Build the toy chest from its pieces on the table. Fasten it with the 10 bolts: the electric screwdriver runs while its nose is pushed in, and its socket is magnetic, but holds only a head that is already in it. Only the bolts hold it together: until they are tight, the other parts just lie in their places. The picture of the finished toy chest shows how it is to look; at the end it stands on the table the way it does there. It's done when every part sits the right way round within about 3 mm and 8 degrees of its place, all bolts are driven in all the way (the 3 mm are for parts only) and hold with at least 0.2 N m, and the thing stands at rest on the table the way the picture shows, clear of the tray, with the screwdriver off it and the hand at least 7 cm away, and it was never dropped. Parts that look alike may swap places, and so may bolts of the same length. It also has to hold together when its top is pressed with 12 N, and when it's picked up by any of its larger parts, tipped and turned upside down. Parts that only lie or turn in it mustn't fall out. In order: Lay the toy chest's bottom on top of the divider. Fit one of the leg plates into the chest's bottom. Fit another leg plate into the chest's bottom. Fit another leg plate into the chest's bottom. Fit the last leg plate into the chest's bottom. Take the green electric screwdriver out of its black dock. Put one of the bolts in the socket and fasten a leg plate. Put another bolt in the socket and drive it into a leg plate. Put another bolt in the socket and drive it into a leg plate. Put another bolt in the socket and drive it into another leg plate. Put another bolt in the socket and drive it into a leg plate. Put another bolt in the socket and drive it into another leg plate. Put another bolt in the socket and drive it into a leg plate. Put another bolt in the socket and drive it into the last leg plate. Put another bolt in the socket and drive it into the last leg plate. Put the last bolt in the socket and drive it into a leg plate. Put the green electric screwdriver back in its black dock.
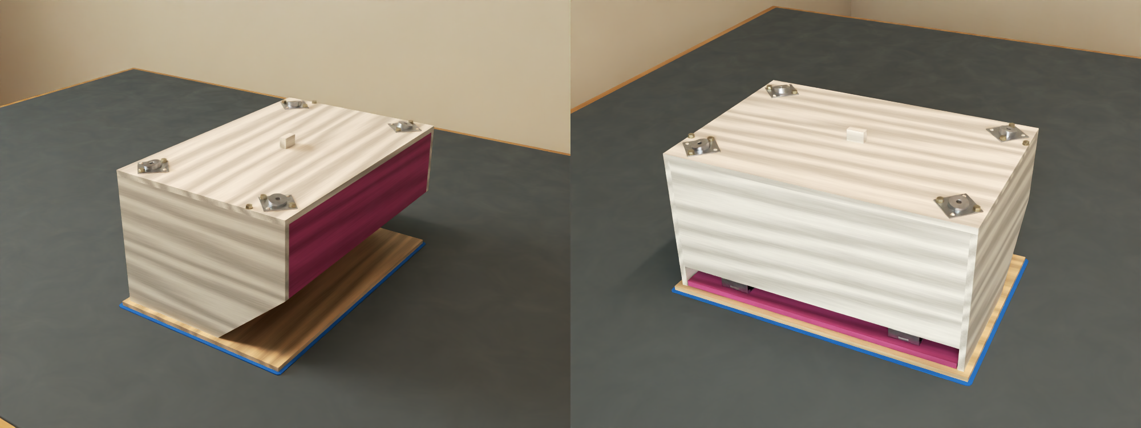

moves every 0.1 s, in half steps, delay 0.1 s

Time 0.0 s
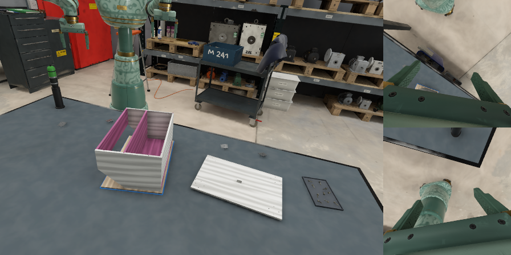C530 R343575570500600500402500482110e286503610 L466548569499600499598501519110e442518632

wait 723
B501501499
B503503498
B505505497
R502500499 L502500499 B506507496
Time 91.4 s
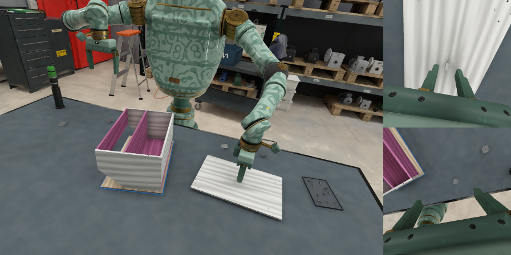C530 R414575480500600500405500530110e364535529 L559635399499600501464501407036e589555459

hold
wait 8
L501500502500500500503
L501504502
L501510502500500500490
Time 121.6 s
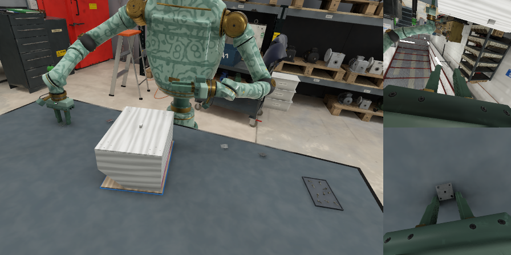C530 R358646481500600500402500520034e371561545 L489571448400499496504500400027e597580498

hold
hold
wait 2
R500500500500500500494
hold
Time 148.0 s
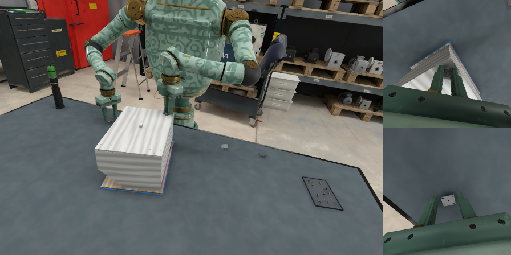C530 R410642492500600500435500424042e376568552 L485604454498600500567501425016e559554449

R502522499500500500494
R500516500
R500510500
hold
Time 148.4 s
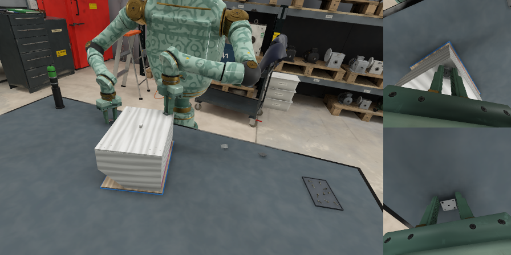C530 R410646492500600500435500424036e377570552 L485604454498600500567501425016e559554449

R502500499500500500497
hold
hold
hold
hold
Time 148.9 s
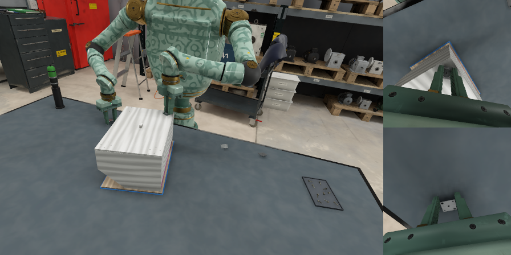C530 R410646492500600500435500424033e377570552 L485604454498600500567501425016e559554449

R501500502500498500493
hold
R500500500
hold
R500500500500500500494
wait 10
L500500500500500500515
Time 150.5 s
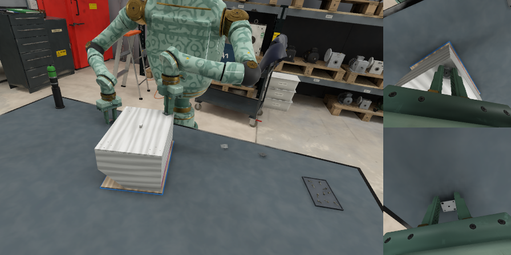C530 R410646492500600500436500423031e377570552 L485604454498600500567501425016e559554449

L500500500500500500508
hold
hold
R500498500
R500490500
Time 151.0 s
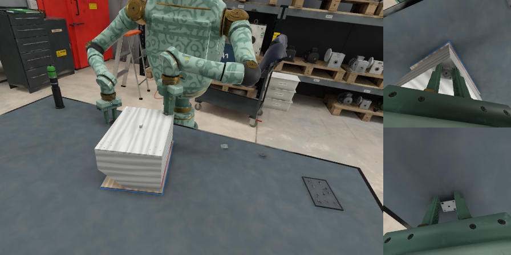C530 R410646492500600500436500423031e377570552 L485604454498600500567501425024e559554449

R502476499499500498500 L501498502
R504460501498498492500 L501488502
R506446498495494483500 L500480500501498502503
R509432495492492475500e471462521 L498476501502488508500
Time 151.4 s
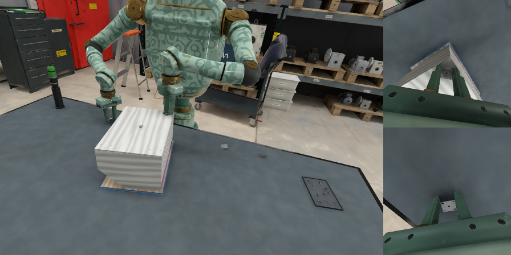C530 R411640492503600499437501423031e374565554 L485603454498600499567501425024e559553448

R512422492491490469500 L496478501506480513500
R516418491489488466500 L494480502508474519500
R517414486489488464500 L494482502508470520500
R520414483489488464500 L494482502511470522500
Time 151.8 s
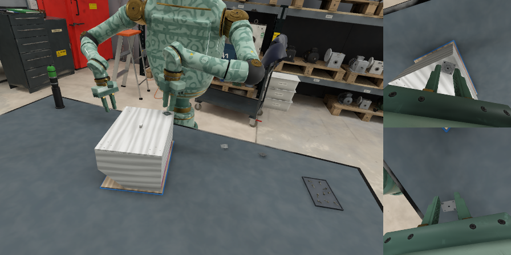C530 R414624490526596493444509418031e367555558 L484598454487599503577511437027e564553449

R523414480488490466500 L492482502513470521500
R528416477486490467500 L492482502515470521500e527516515
R530418474485490465500 L490482503517470520500
R532420469485490465500 L490482501517470520500
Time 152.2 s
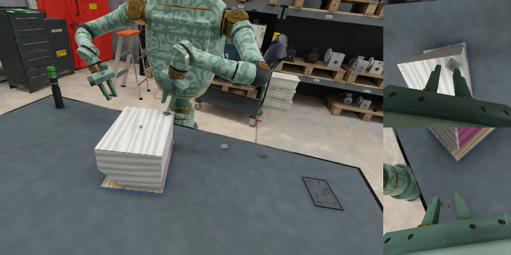C530 R420604485552585486455514412031e364549559 L483594454470595508586531460027e571556451

R535422464483490465500 L490482501516470518500
R540424461483492465500 L490482501518472518500
R542426458483492465500 L488482502519472519500
R545430455482492468500 L488482502520472519500
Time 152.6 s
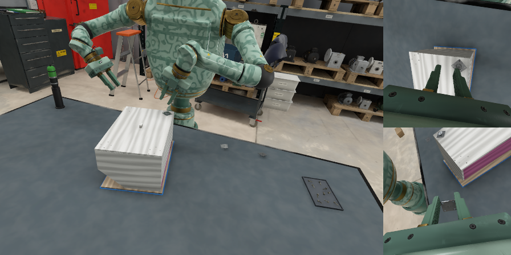C530 R428588476572567482464513408031e365551555 L480590454455588512587547484027e576558454

R549434454482494468500 L488482502522474518500
R552440453481494466500 L488482502522476518500
R556444449481494466500e535556458 L486484502524474518500
R558452451480496469500 L486484502526476517500
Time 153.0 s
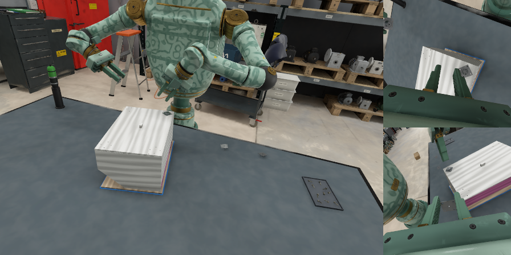C530 R438576467585548478471509405031e370560547 L478587454443580516582557506027e579560457

R561460452480498469500 L485484500526476517500
R562468458482498470500 L485484500526478515500
R559476467484498476500 L485482500527478515500e506522519
R542488481491500486500 L484484503528478517500
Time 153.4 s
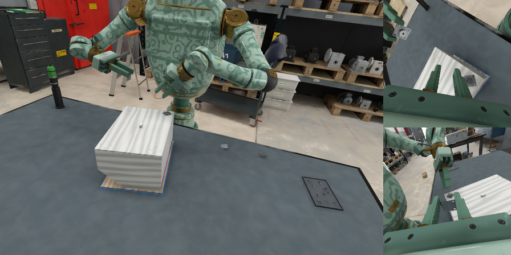C530 R451568458594525476475502403031e380571538 L475584454431570520572562531027e581564461

R523498493496500495500 L484484503528480517500
R512500498 L484484501530482516500
L483484499532482515500
L484486501532484515500
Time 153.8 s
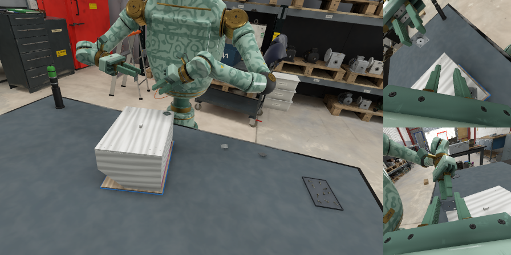C530 R456567456595521475475500403031e383573537 L472581454421556523558560555027e582568465

R502500499 L484486501532484515500
L484486501531486513500
L484486501534486515500
L484486501534488515500
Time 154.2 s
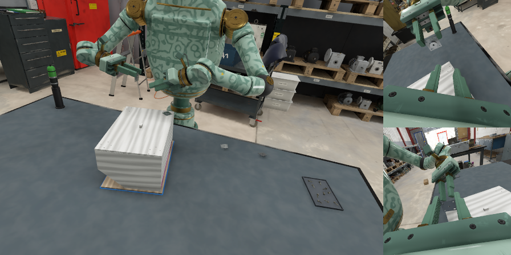C530 R456567455595521476475500403031e383573536 L468578453413542525545550574027e581572468

R501498502 L484488501536490514500
L482486501535490512500
L484488501535492512500
L484488501536492514500
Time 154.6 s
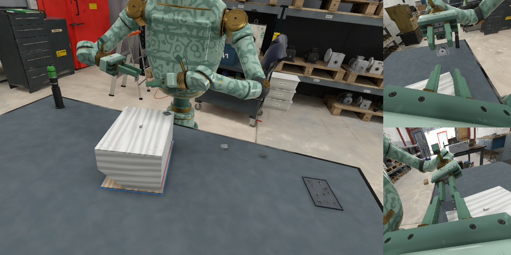C530 R456567456595521475475500403031e383573536 L464575453407524528534530589027e579575471

R502500499 L484490501536494514500
L484488501536496514500
L485490500533496513500
L487492500528498510500
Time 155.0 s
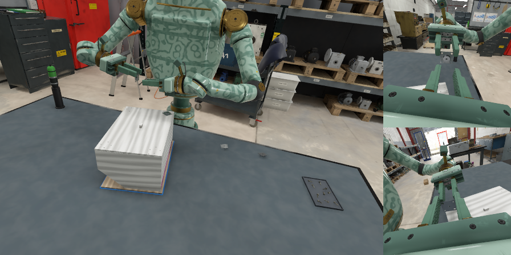C530 R456567455595521476475500403031e383573536 L461573453404507528529508595027e575580474

L490494503521500508500
hold
hold
L500500500
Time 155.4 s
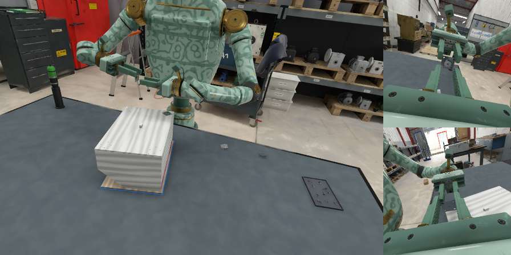C530 R456567455595521476475500403031e383573536 L459573454404501529529500596027e573581476

hold
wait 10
L497498503
L489498505500498500500
L481498508
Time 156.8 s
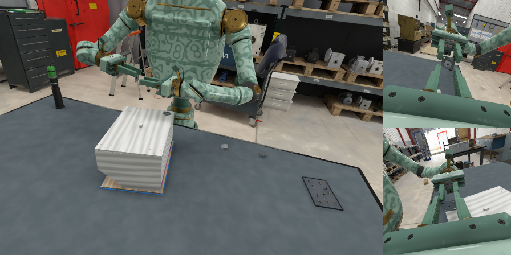C530 R456567455595521476475500403031e383573536 L458573454404501528528500596027e573582476

L480500508
L483500505
L487500504
L492498502
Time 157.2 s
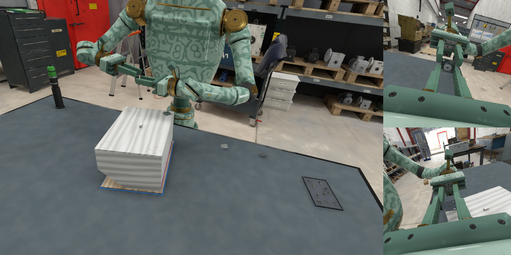C530 R456567455595521476475500403031e383573536 L455573455404501528528500596027e570582475

hold
hold
L501500502499500498486
hold
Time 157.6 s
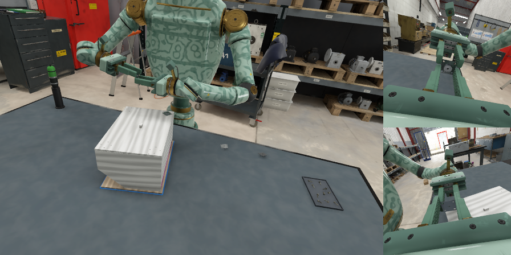C530 R456567455595521476475500403031e383573536 L454573455404502528528500596022e570582475

hold
hold
hold
L500500500500500500496
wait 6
R501498502500500500515
R501498502500500500511
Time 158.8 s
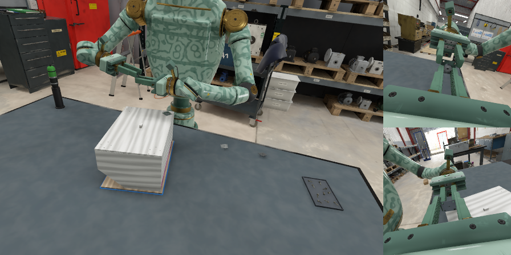C530 R456567455595521475475500403031e383573536 L454573455404502528528500596016e570582475

hold
hold
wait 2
R498500501 L502498501
R490498503 L510498499e504504507
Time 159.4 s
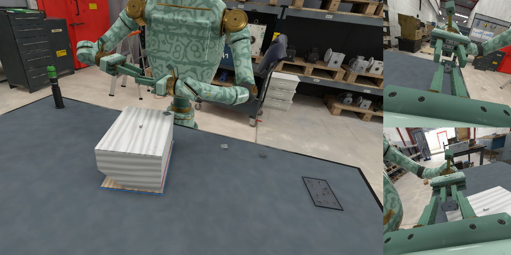C530 R456567455595521475475500403042e383573536 L454573455404502528528500596016e570582475

R481496506 L516500497498500501500
R471494509506502505500 L513502496485500498500
R463496509512502511500 L505504496470500497500
R461498508519504519500 L498506499463502497500
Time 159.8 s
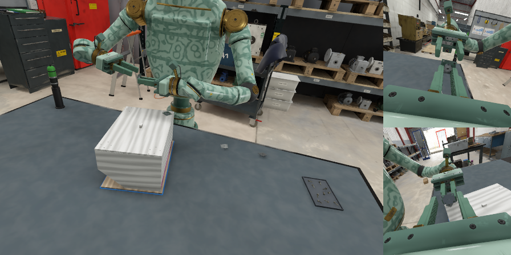C530 R450566457594525475474503404042e379569538 L457573454404506527528511596016e572581475

R461502508524506524500 L492508502463504497500
R460504506527506527500 L492506502463504495500
R458506507527508527500 L492506502461504495500
R457508505525510528500 L492506500461506495500
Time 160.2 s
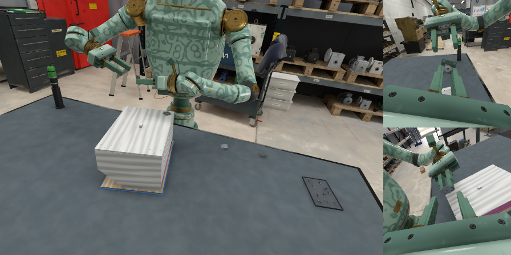C530 R440568458584549478466517408042e371558537 L455575454405518526532539587016e571580472

R457508505525510528500 L492508502461508495500
R457508505525512528500 L492506502463508495500
R457508503524512530500 L492508500463508495500
R455510503522512531500 L492508500463510495500
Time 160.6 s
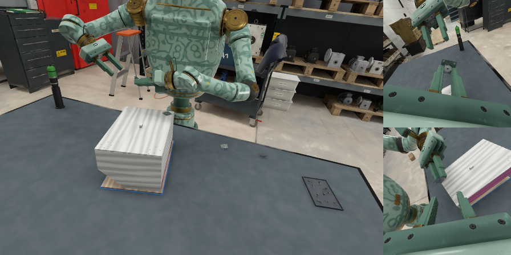C530 R432569459572567481455524414042e366549535 L453576455407528526537557573016e568578469

R455512503521514529500 L494508500463512495500
R457512505521516529500 L494506500463512495500
R457512505520516530500 L494508502465512494500
R457512503520516530500 L492506502465514496500e484494490
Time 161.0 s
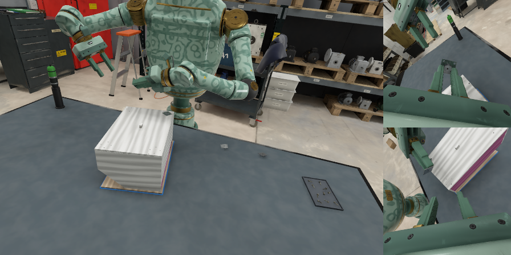C530 R422572460554583486440525424042e365542533 L451578455411538525545573551016e566575465

R457514503518518530500 L492506502465516496500
R457514503518518530500 L492506502465516494500
R457516503516518531500 L494508502465516494500
R459518504516518531500 L494508502465516494500
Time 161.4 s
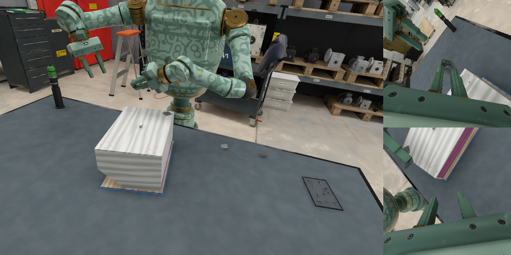C530 R412575461533594491426520436042e364537529 L450579455415548524553581525016e563573463

R461522503514520533500 L494508502467518493500
R463526503512520534500 L494506502467520493500
R470526503512518532500 L494508502467520493500
R480522504508516525500 L496508499469520495500
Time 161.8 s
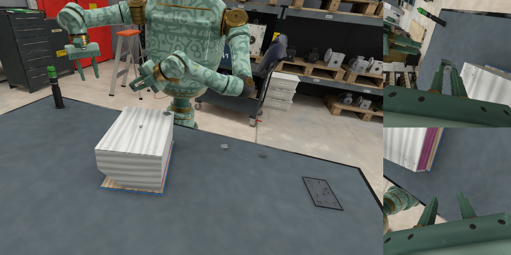C530 R405581461509600498414507449042e365535525 L448581455421557522558581497016e559570459

R488514502506512519500 L496508501469522495500
R496508501504506511500 L494506502469522493500
R498504501 L494506500469522493500
L496508499470524492500
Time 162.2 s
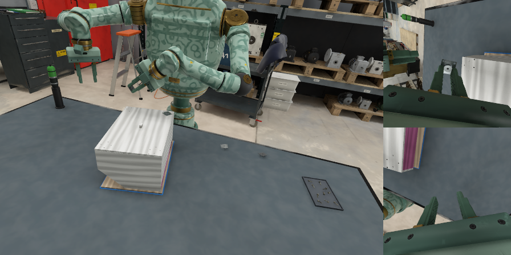C530 R403583461500600500411500454042e366534523 L447582456427566520559575469016e555567456

R501502502 L494508502470526492500
L494508502472526492500e477490492
L496508501473526494500
L496508501473526494500
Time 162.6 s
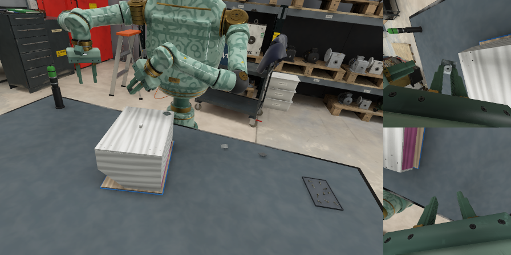C530 R403583462500600500411500454042e366534523 L445585456436574519553561441016e550565455

L496508501472526492500
R500500500 L496508501474528491500
L496508501476528491500
L498510501476528491500
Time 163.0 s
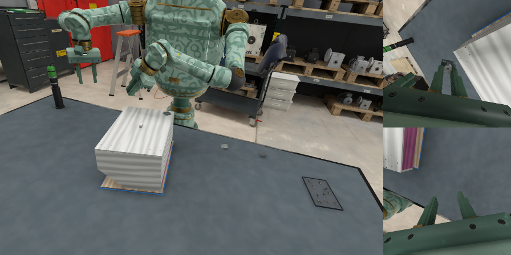C530 R403583462500600500411500454042e366534523 L445586456443581517543547423016e546561452

L498508501477530492500
L498508501477530492500
L498508501478530490500
L498508501480532489500
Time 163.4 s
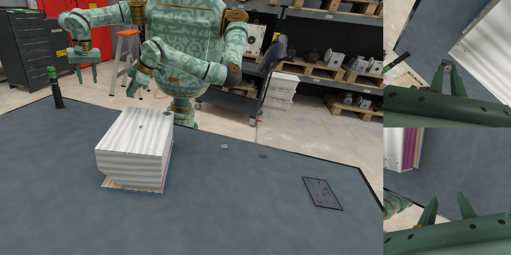C530 R403583462500600500411500454042e366534523 L444589456454587514524528407016e541558451

L498508501480532489500
L498510501481532491500
L498510501483532491500
L498510501482532489500
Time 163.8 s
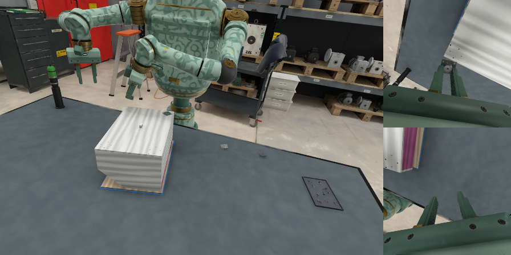C530 R403583462500600500411500454042e366534523 L444591457462592513505516401016e536555450

L500508500482532489500
L501508502484534488500
L502508501486534488500
L500510500486534490500
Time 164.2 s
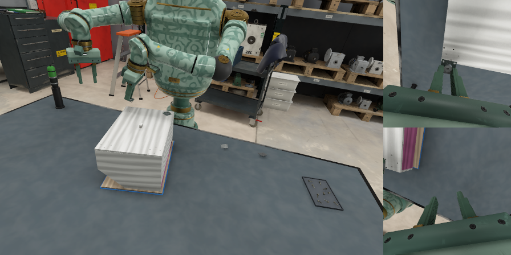C530 R403583462500600500411500454042e366534523 L444593457474596509478503402016e530551450

L500510500488534489500
L502508501488536487500e473496506
L502508499488534487500
L502510499490534488500
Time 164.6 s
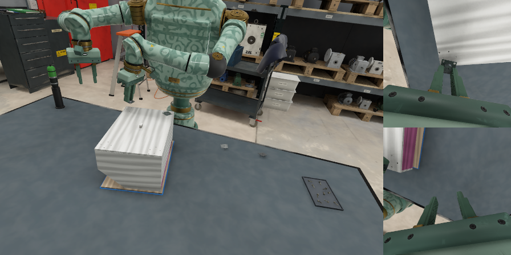C530 R403583462500600500411500454042e366535523 L444596457485599506454498411016e525550452

L502508499492536488500
L502510499491536486500
L502510499492534488500
L504510499495530489500
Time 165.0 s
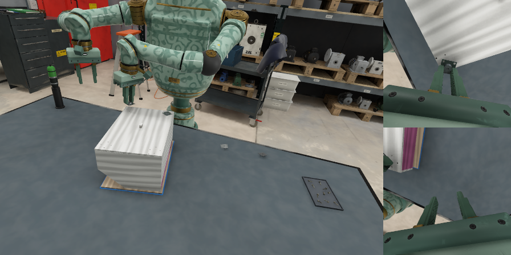C530 R403583462500600500411500454042e366534523 L445598456495600503432499426016e520549453

L504512501495526489500
L502514501496516493500
L501514502
L501510502
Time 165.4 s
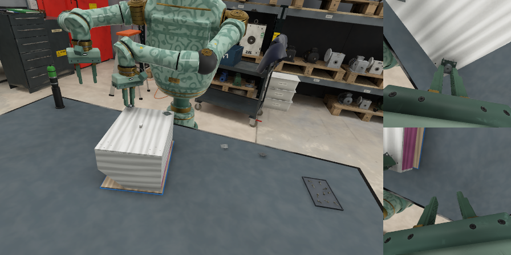C530 R403583462500600500411500454042e366534523 L445601457500600501426501433016e517549455

L500506500
L500504500
L501504502
hold
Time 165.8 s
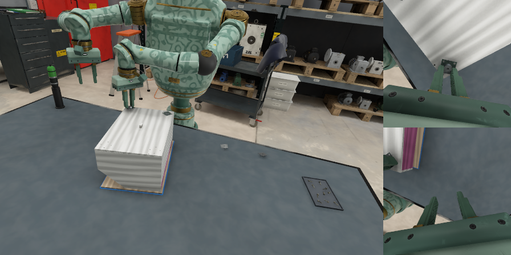C530 R403583462500600500411500454042e366534523 L445602456500600501426501433016e517550455

hold
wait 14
L501502502
L502506501
L502510501
